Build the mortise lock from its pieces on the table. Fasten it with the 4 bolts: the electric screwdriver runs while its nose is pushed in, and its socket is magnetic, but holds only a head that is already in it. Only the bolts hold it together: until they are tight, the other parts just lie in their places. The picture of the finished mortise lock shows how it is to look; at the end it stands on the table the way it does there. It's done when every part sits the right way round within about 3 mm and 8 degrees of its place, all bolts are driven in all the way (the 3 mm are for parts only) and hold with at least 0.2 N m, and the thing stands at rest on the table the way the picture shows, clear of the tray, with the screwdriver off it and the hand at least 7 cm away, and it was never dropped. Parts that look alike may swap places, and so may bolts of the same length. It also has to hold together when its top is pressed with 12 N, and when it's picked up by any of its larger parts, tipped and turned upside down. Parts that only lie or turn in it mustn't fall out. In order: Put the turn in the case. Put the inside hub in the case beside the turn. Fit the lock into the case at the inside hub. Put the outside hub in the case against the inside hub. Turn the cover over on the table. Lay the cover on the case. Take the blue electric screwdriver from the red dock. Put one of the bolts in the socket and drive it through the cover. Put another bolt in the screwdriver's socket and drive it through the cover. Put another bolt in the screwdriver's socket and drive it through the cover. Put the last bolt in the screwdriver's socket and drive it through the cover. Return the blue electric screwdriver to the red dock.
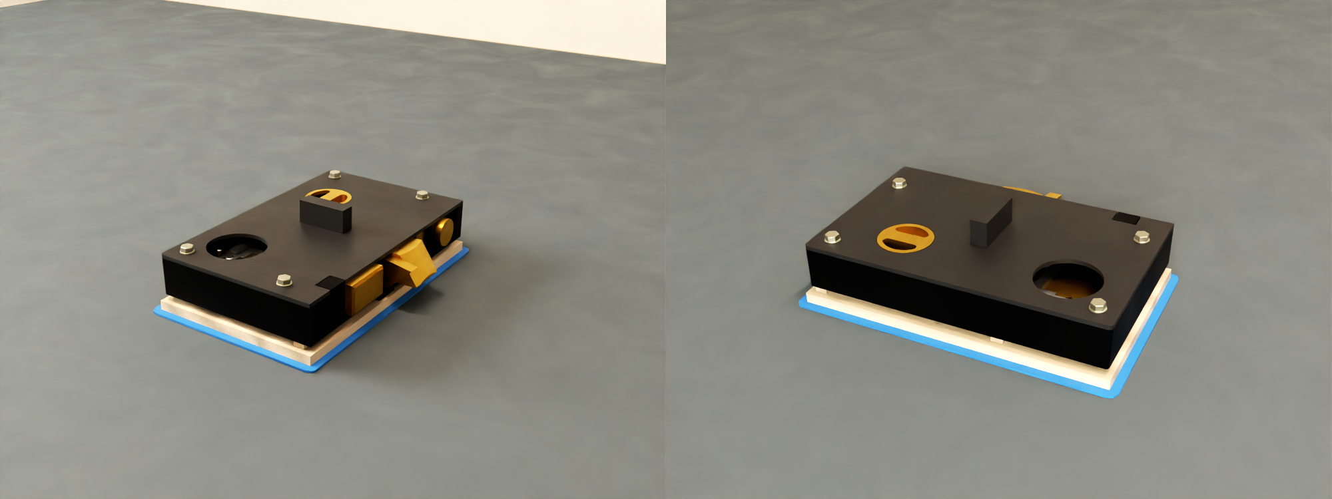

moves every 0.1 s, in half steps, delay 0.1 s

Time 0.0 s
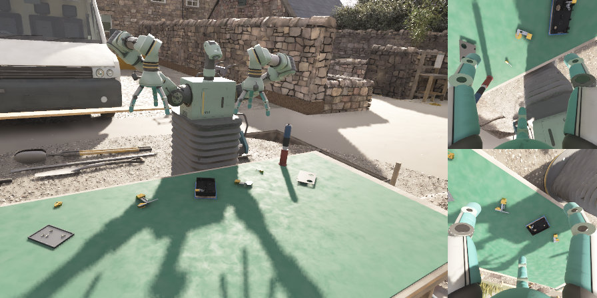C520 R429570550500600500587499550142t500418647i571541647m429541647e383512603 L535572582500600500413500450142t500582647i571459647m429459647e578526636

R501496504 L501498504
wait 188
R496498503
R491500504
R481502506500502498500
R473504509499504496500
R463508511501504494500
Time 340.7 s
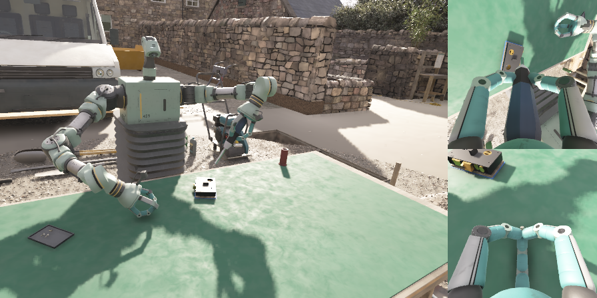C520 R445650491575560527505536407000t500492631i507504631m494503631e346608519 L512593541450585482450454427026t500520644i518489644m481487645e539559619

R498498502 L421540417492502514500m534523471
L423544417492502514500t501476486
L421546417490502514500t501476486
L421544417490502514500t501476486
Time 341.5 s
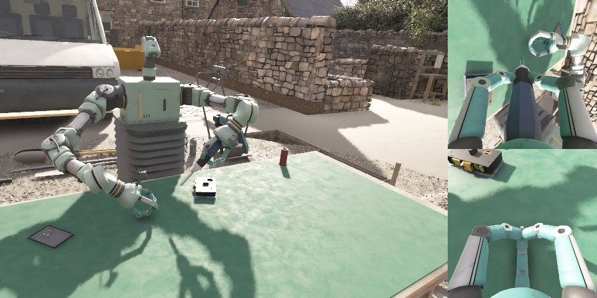C520 R445651491575560527505536407000t500492631i507504631m494503631e345608519 L485609511436574476456440433026t500520644i517489644m481488645e523574594

L454530460t501476486
L465524476t501476486i467521472
L476518490t501476486
L483512497t501476486
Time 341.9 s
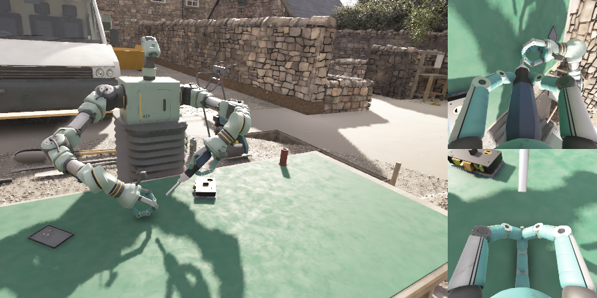C520 R445651491575560527505536407000t500492631i507504631m494503631e345608519 L477614503434571475458438434025t500520644i517489644m481488645e517578588

R501496504498500500500 L490508500t501476486
L494502501t501476486
Lt501476486m534523471
Lt501476486
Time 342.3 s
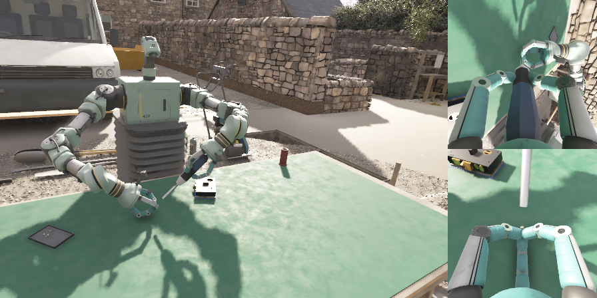C520 R445651491575560527505535407000t500492631i507504631m494503631e345608519 L475616502434571475458437435025t500520644i517489644m481488645e517579587

Lt501476486i467521472
Lt501476486
Lt501475486
Lt501475486
Lt501475486
Lt501475485
Lt501475485m533524471
Lt501475485
Lt501475485
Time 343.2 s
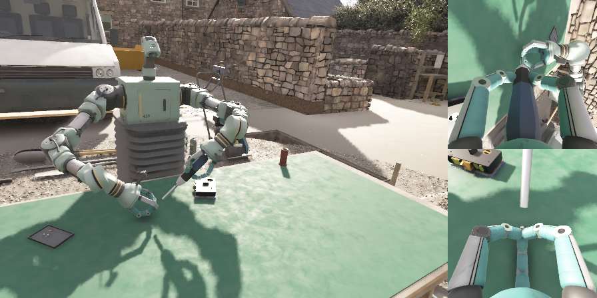C520 R445651491575560527505535407000t500492631i507504631m494503631e345608519 L475616502434571475458437435025t500520644i517489644m481488645e517579587

Lt501475485i468521472
Lt501475485
Lt501475485
Lt501475485
Lt501475485
Lt501475485i468522472m533523472
Lt501475485
Lt501475485
Lt501475485
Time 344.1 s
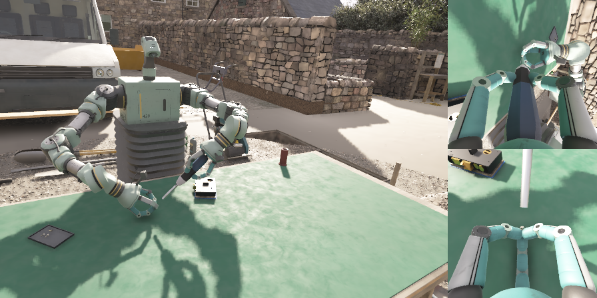C520 R445651491575560527505535407000t500492631i507504631m494503631e345608519 L475616502434571475458437434025t500520644i518490644m481488645e517579587

Lt501474485
Lt501474485
Lt501474485m532524472
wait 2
Lt501474484
Lt501474484
L497498505t501474484
L490504502t501474484
L484510499500500502500t501474484
L481514495t501474484m532524473
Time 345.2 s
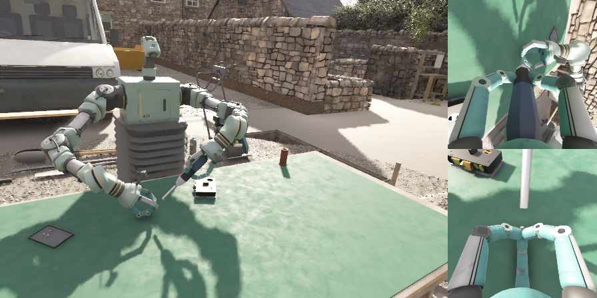C520 R445651491575560527505535407000t500492631i507504631m494503631e345608519 L474617502434571475458438434025t500520644i518490644m481488645e516580587

L483512497t501474484
L486508499t501474484
L492502501t501474484
L494500503t501474484
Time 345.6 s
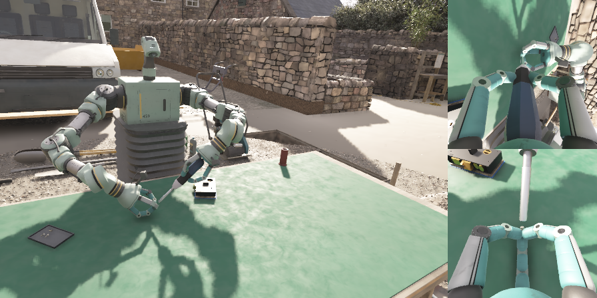C520 R445651491575560527505535407000t500492631i507504631m494503631e345608519 L471620500433570475458437434025t500520644i518490644m481488645e514582586

R498494502 L496500503t501474484
L494500503t501474484
L494500503t501474484m531524473
R501496504 L496500503t501474484
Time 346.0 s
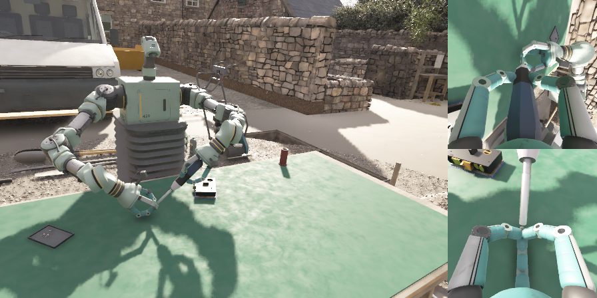C520 R445650491575560527505535407000t500492631i507504631m494503631e345608519 L471621500433570475458437434025t500520644i518490644m481488645e514582585

L496500503t501473484
L496500503t501473484
L494500503t501473484
L494500503t501473484m531524474
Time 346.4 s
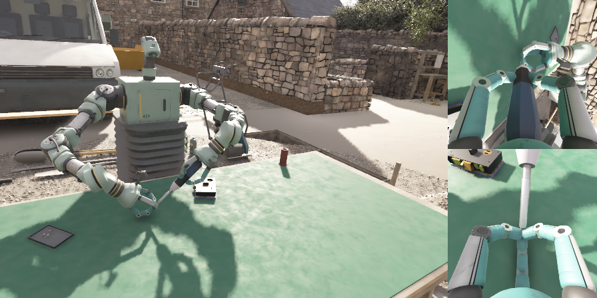C520 R445650491575560527505535407000t500492631i507504631m494503631e345608519 L470622500433570475458437434025t500520644i518490644m481488645e513583585

L493502503t501473484
L490504502t501473484
L490506502t501473484
L488504502t501473484
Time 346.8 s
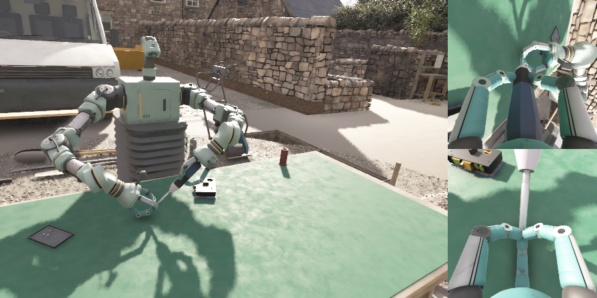C520 R444651491575560527505535407000t500492631i506504631m494503631e345608519 L469623499434571475458438434025t500520644i517489644m481488645e513583585

L488506502t501473483
L486508501t501473483
Ri498497498 L488508500t501473483
L488506502t501473483i469523472
